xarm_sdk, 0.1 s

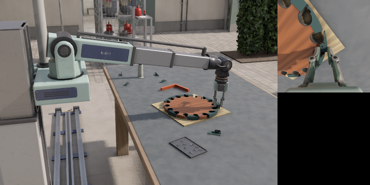R 854 44 48, -2 1 -100, 93 -37 -3, 20. Base. Camera 83 -1375 728, 21 91 -37, 97 -22 -1
arm.set_servo_cartesian([854.5, 44.0, 47.8, -178.5, 0.0, 68.2])
arm.set_gripper_position(177)
base.move(0.0, 0.0, 0.0)

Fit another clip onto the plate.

arm.set_servo_cartesian([852.3, 44.7, 47.7, -178.3, 0.4, 68.6])
arm.set_gripper_position(152)
base.move(0.0, 0.2, 0.0)
